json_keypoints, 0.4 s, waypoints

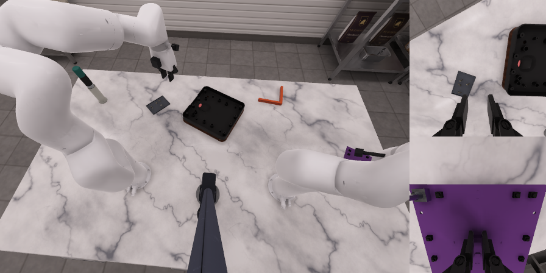R 144 -670 82, -3 -6 -100, 88 -47 0, 13. L 500 230 201, 0 0 -100, -42 -91 0, 32. Camera -98 5 787, 44 4 -90, 8 -100 0
{"right": {"points": [147.4, -663.1, 201.7, 129.3, -662.4, 82.0, 158.4, -677.8, 82.0]}, "left": {"points": [499.4, 230.9, 320.7, 488.7, 206.6, 200.8, 510.7, 254.2, 200.6]}}

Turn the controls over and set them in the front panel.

{"right": {"points": [171.9, -646.2, 240.3, 160.4, -636.3, 120.8, 177.0, -647.5, 120.0]}, "left": {"points": [499.3, 230.8, 320.7, 488.7, 206.5, 200.8, 510.7, 254.1, 200.7]}}
